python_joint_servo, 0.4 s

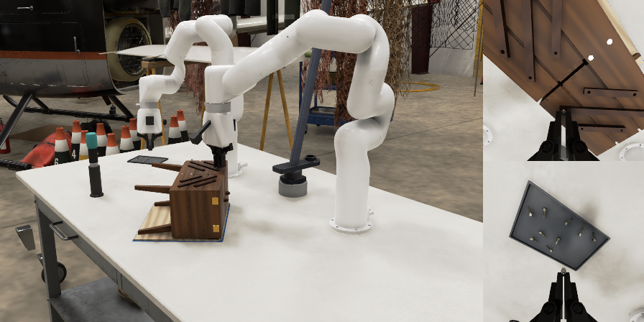R joints -20 1 -49 143 15 45 -147, 218 -660 80, 12 18 -98, -91 40 -4, 2. L joints 77 -12 -27 135 -6 55 -116, 319 26 186, 0 0 -100, 17 -99 0, 5. Camera 1191 1366 635, -56 -78 -27, -81 58 -2
right.servo_j([-0.344, 0.015, -0.860, 2.487, 0.267, 0.785, -2.569])
right.gripper.move(0.002)
left.servo_j([1.350, -0.206, -0.470, 2.364, -0.112, 0.965, -2.018])
left.gripper.move(0.005)

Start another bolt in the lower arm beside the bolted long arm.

right.servo_j([-0.344, 0.014, -0.860, 2.488, 0.267, 0.784, -2.569])
right.gripper.move(0.000)
left.servo_j([1.423, -0.226, -0.544, 2.380, -0.140, 0.958, -2.274])
left.gripper.move(0.000)
